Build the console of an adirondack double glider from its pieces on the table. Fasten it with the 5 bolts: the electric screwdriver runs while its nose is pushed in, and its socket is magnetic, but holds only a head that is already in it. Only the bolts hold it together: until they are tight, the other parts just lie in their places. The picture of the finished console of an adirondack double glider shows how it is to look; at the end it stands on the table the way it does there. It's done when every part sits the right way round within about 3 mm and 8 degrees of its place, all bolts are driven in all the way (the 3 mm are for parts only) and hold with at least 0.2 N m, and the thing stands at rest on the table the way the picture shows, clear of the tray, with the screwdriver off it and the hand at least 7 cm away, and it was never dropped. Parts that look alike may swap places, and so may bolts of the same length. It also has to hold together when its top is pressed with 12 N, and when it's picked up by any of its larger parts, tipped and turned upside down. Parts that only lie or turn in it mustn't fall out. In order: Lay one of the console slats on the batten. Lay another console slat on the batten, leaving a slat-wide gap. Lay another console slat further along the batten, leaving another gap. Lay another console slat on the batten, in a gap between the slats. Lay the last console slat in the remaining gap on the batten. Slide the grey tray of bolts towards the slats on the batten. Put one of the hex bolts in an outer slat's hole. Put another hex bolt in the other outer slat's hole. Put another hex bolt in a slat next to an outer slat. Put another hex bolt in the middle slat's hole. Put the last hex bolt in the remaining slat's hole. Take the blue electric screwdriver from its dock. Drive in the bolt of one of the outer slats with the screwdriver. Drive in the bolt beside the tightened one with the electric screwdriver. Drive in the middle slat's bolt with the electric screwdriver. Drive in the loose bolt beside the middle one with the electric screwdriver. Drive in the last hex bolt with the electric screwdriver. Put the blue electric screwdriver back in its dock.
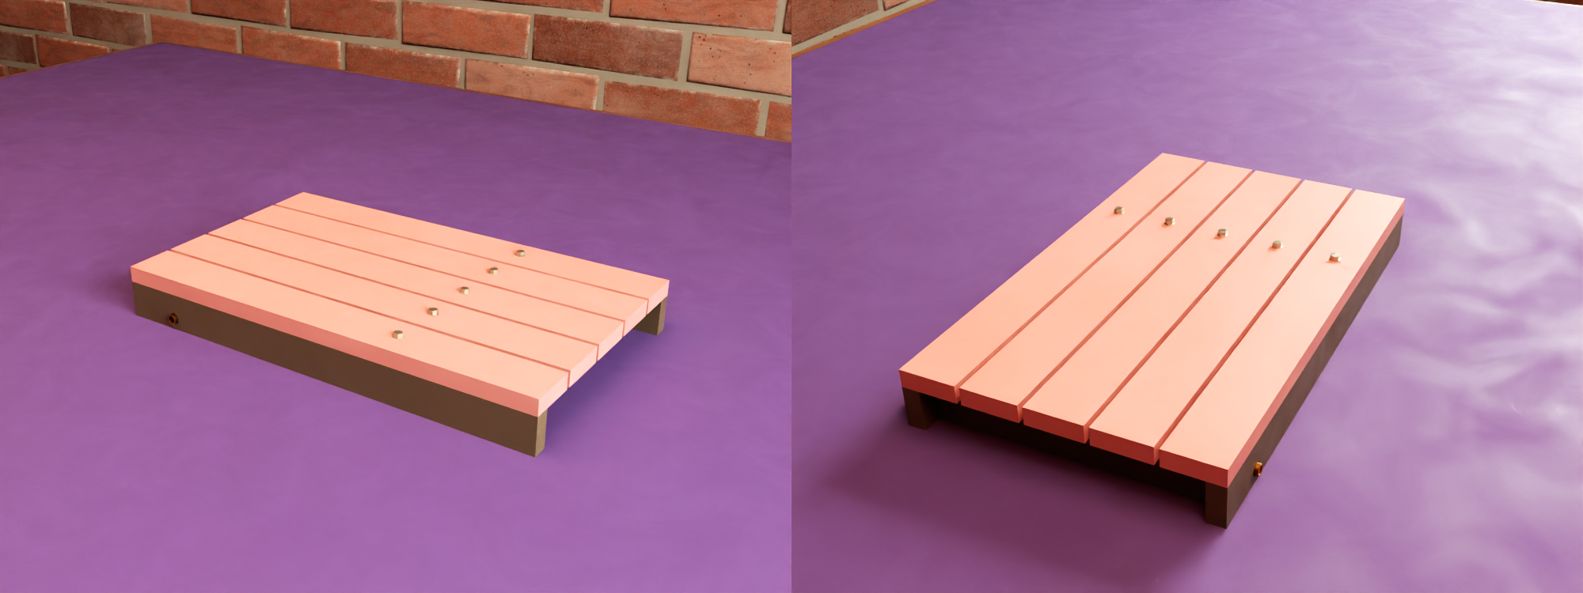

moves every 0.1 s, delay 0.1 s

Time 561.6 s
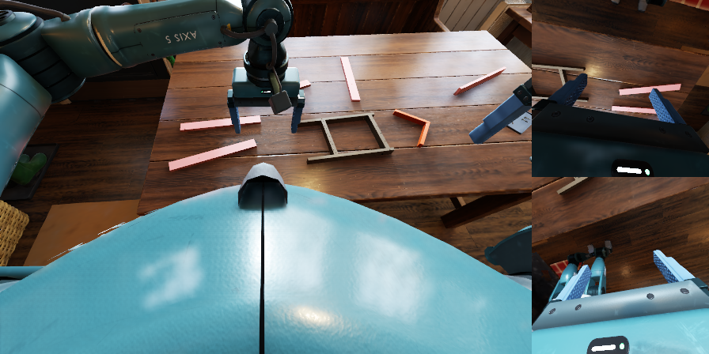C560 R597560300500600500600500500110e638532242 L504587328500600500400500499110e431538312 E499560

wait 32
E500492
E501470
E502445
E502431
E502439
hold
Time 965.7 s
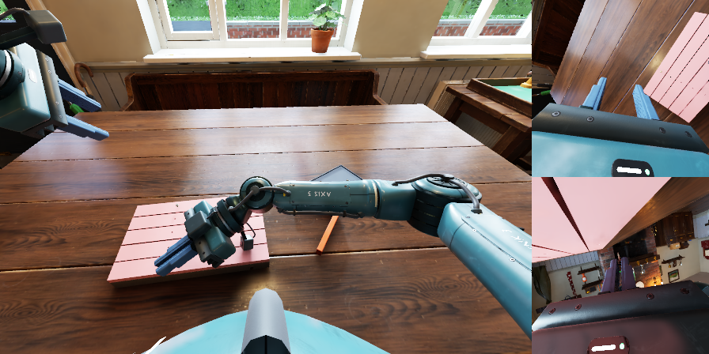C542 R453594293420537453551500414006e571567307 L426545337511576564538556426048e370536258 E500542

hold
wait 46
R499500501
R496501505
R493502510
R492502512
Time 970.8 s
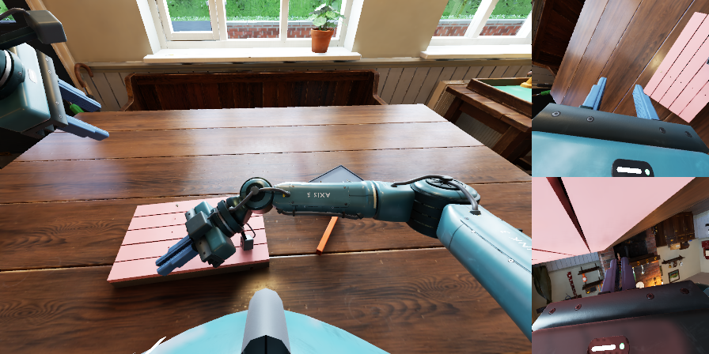C542 R452594295420537453551500414006e569567307 L426545337511576564538556426048e370536258 E500542

R493502512
R495504509
R497505505
R499505502
R500505500
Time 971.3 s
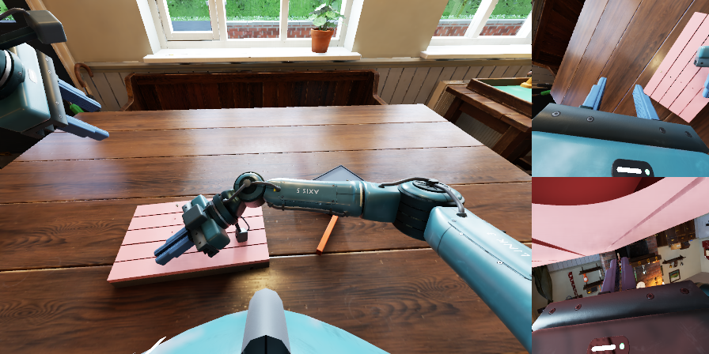C542 R449596299420537453551500414006e566569307 L426545337511576564538556426048e370536258 E500542

R501504500
R501503500
R500503500
hold
hold
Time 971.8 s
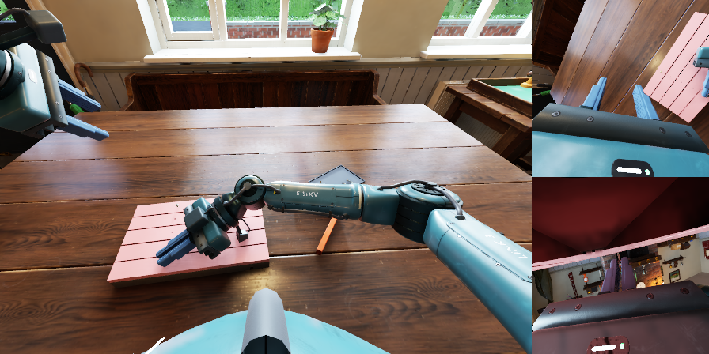C542 R449598299420537453551500414006e566570306 L426545337511576564538556426048e370536258 E500542

hold
R500501500
hold
R500501501
hold
R500501500
R500502500
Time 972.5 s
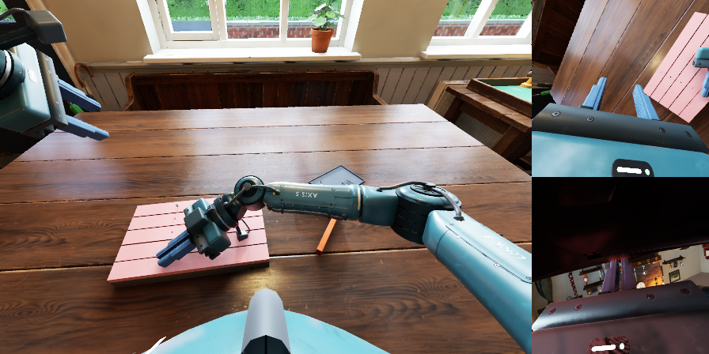C542 R449598299420537453551500414006e566570306 L426545337511576564538556426048e370536258 E500542

hold
hold
hold
hold
R500500500500500500514
R500500500500500500507
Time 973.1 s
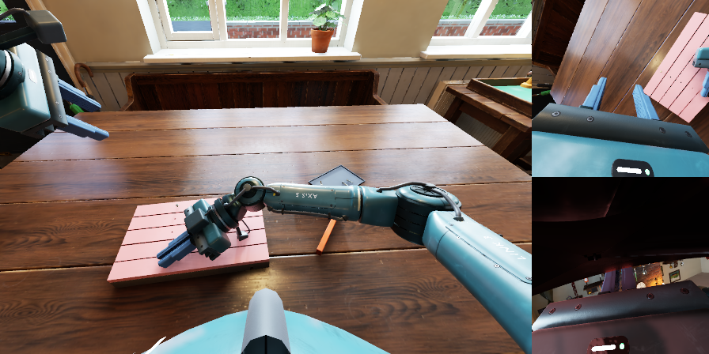C542 R449599299420537453551500414010e566570306 L426545337511576564538556426048e370536258 E500542

hold
hold
hold
hold
hold
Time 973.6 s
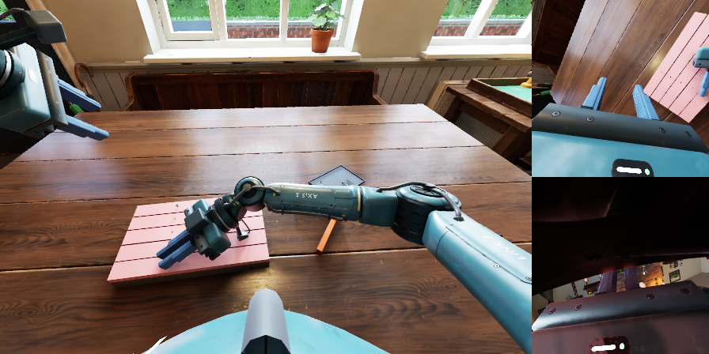C542 R449599299420537453551500414013e566570306 L426545337511576564538556426048e370536258 E500542

hold
hold
hold
hold
hold
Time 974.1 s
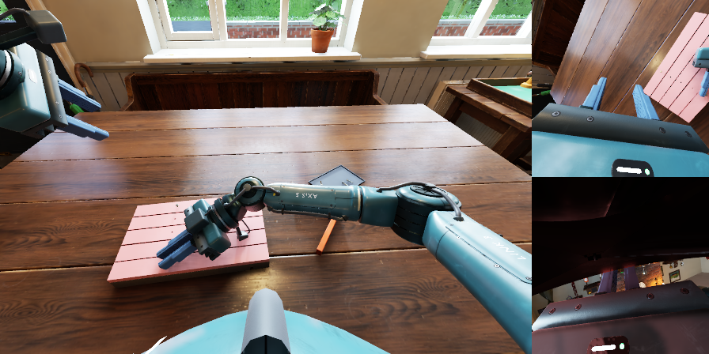C542 R449599299420537453551500414013e566570306 L426545337511576564538556426048e370536258 E500542

hold
hold
hold
hold
hold
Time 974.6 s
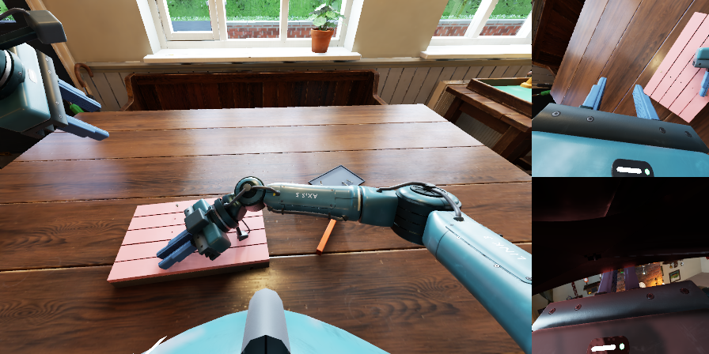C542 R449599299420537453551500414013e566570306 L426545337511576564538556426048e370536258 E500542

hold
hold
hold
hold
hold
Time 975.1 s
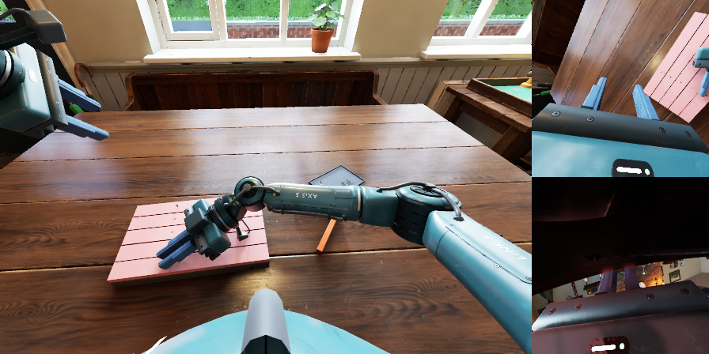C542 R449599299420537453551500414013e566570306 L426545337511576564538556426048e370536258 E500542

hold
hold
hold
hold
hold
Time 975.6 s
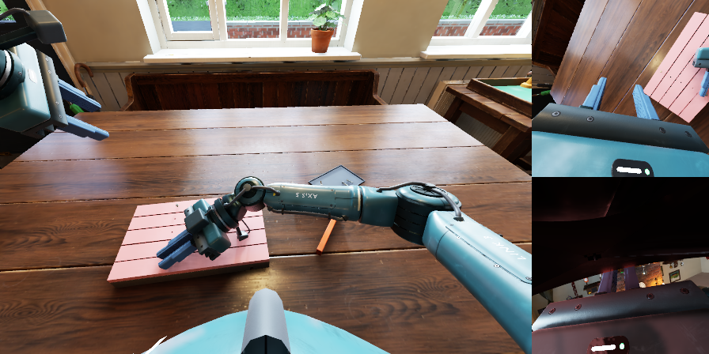C542 R449599299420537453551500414013e566570306 L426545337511576564538556426048e370536258 E500542

hold
hold
hold
hold
hold
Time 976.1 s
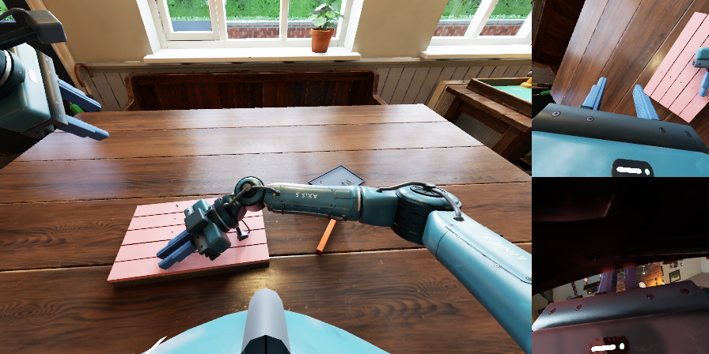C542 R449599299420537453551500414013e566570306 L426545337511576564538556426048e370536258 E500542

hold
hold
hold
hold
hold
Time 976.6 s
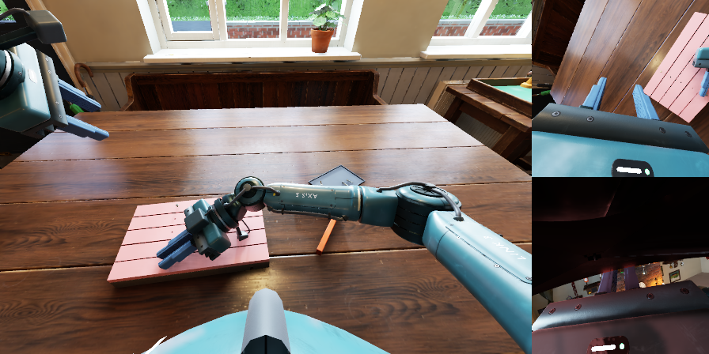C542 R449599299420537453551500414013e566570306 L426545337511576564538556426048e370536258 E500542

hold
hold
hold
hold
hold
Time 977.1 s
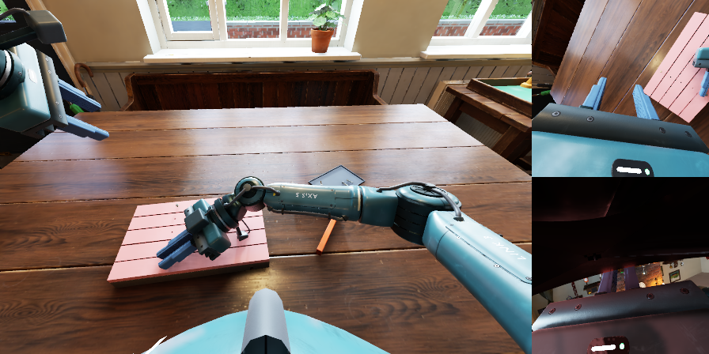C542 R449599299420537453551500414013e566570306 L426545337511576564538556426048e370536258 E500542

hold
hold
hold
hold
hold
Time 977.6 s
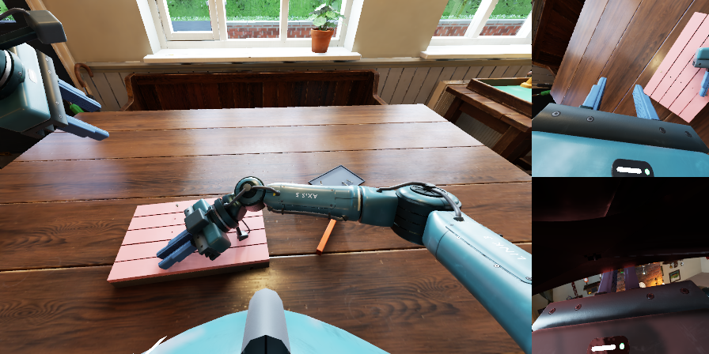C542 R449599299420537453551500414013e566570306 L426545337511576564538556426048e370536258 E500542

hold
hold
hold
hold
hold
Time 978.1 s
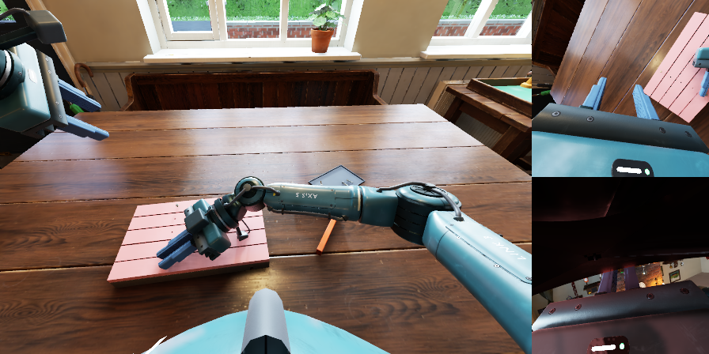C542 R449599299420537453551500414013e566570306 L426545337511576564538556426048e370536258 E500542

hold
hold
hold
hold
hold
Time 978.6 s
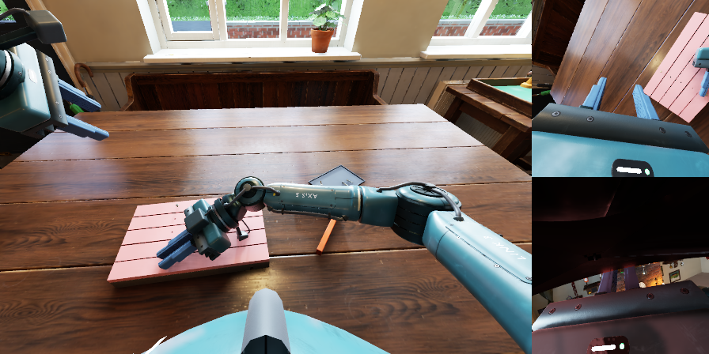C542 R449599299420537453551500414013e566570306 L426545337511576564538556426048e370536258 E500542

hold
hold
hold
hold
hold
